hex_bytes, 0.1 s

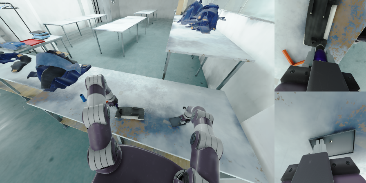R 459 885 429, 0 100 0, -99 0 -13, 2. L -205 743 521, 19 98 3, -1 3 -100, 37. Base. Camera 900, 0 71 70, 100 0 0

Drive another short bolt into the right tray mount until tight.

800800800800800800FFF7B88097F981286E7FEFFF800800800
